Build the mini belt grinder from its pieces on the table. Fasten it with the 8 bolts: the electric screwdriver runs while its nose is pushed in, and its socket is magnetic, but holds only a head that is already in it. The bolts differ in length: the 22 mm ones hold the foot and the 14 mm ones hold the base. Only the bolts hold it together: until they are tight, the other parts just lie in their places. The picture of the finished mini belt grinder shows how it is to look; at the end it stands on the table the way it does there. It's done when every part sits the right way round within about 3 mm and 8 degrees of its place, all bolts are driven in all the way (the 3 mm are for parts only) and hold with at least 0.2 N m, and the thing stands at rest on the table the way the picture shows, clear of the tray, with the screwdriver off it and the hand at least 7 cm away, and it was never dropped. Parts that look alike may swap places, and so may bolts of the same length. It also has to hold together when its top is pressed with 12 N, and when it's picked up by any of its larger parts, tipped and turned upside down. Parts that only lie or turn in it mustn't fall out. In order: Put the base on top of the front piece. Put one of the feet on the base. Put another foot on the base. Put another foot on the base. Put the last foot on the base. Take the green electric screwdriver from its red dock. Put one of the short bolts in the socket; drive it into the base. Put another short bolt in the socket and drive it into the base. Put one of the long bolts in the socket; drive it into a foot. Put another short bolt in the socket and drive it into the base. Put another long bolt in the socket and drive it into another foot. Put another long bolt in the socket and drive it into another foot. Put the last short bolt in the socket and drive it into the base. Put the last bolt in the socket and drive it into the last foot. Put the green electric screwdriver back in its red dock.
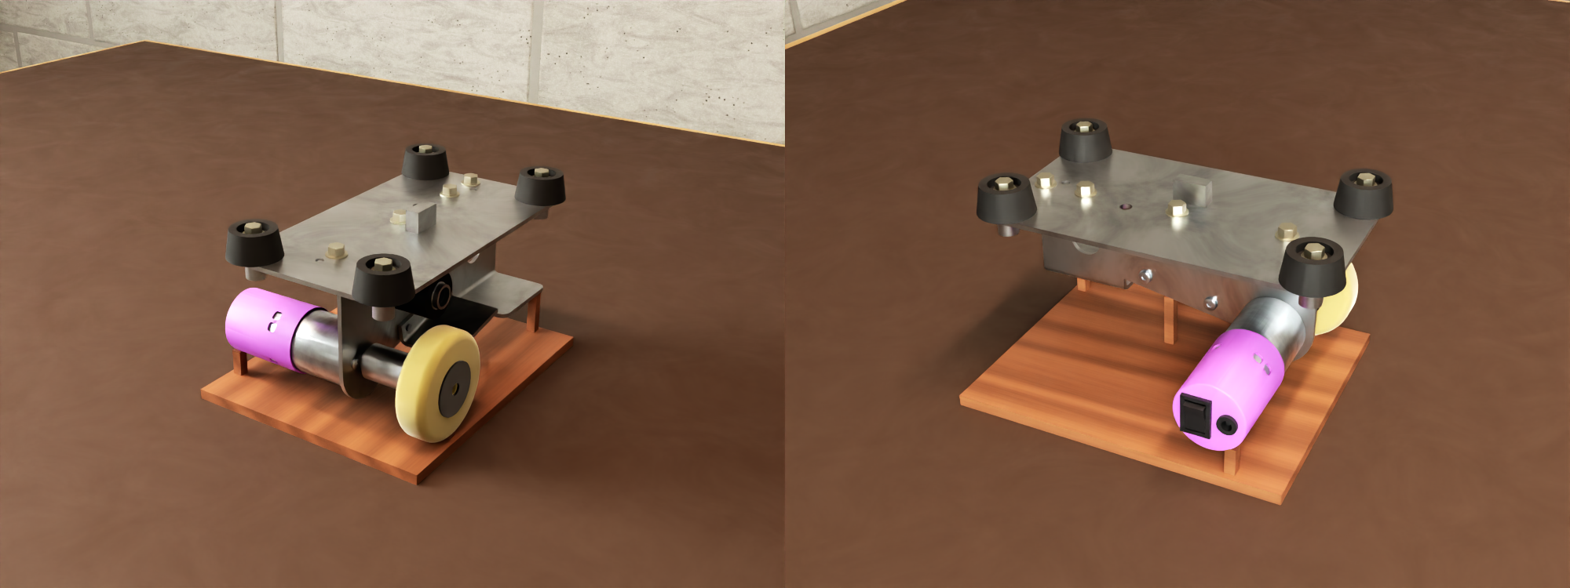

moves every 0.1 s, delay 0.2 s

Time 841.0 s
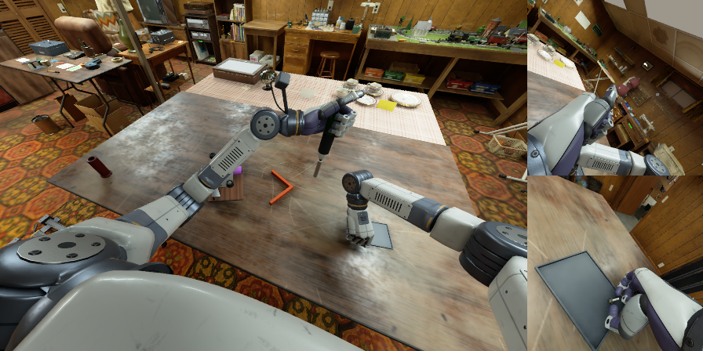C550 R583667320500600500516500401009t517530606i518564607m506543574r490540566l479539559e604587278 L555563340580505440440505420000t554400578i523463561m505469562r489472558l472459572e442614322 E522549

R500500500
hold
Ri499501501
hold
Ri499501501
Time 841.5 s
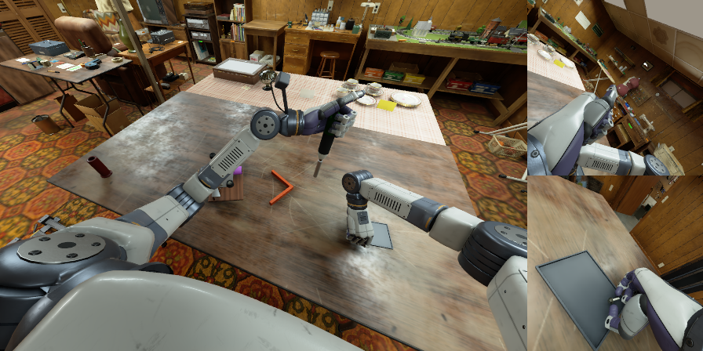C550 R583667320500600500516500401009t517530606i518564607m506543574r490540566l479539559e604587278 L555563340580505440440505420000t554400578i523463561m505469562r489472558l472459572e442614322 E522549

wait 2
R500502499
R500503499501500500500t500503500i500498500
R500504501t500502499i500498499m500500499r500500499
R500504503t501504499i501496499m500500497r500500497l500500498
R500504505t501505498i501495499l501500497
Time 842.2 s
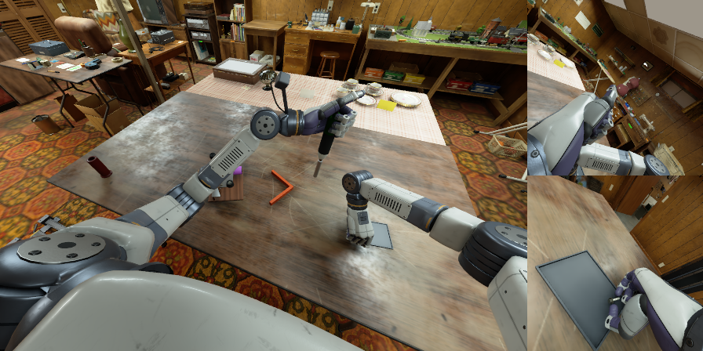C550 R583667320500600500516500401007t517531606i518563607m506543574r490540566l479539559e604587278 L555563340580505440440505420000t554400578i523463561m505469562r489472558l472459572e442614322 E522549

R500503505m500500497r500500497
R500503505m500500497r500500497l501501497
R500504505t500502499i500496499m500500497r500500497
Rt500502500m500500497r500500497l500500498
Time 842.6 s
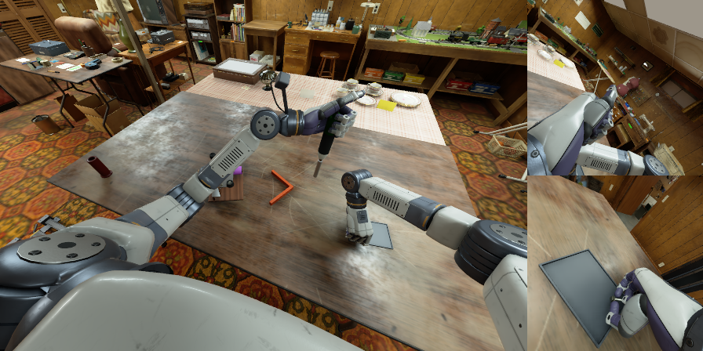C550 R583668322500600500516500401000t518536604i519560606m507543571r490540563l479539557e603587279 L555563340580505440440505420000t554400578i523463561m505469562r489472558l472459572e442614322 E522549

Rt500503500i500497500m500500497r500500497l500500498
Rm500500497l500500498
Rt500503500i500498501m500500497r500501497l500501498
Rt500503499i500497500l500501498
